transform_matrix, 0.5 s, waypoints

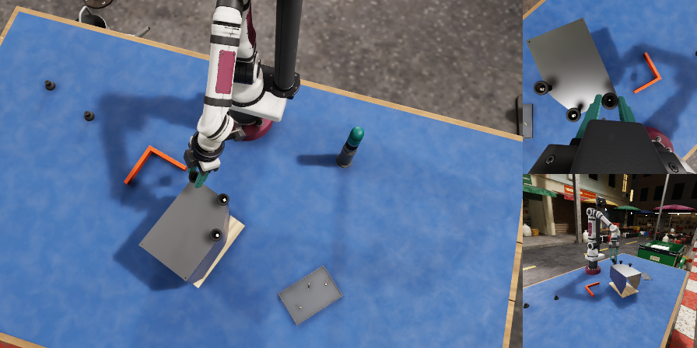R 288 -30 234, 22 -24 -95, -75 -67 -1, 30. Camera 560 228 1307, -29 -10 -95, -29 96 -1
matrix: 0.629 -0.745 0.221 0.288 -0.706 -0.667 -0.239 -0.030 0.326 -0.006 -0.945 0.234; gripper: 0.030

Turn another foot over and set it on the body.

matrix: 0.612 -0.751 0.249 0.283 -0.695 -0.660 -0.284 -0.043 0.377 0.001 -0.926 0.223; gripper: 0.024
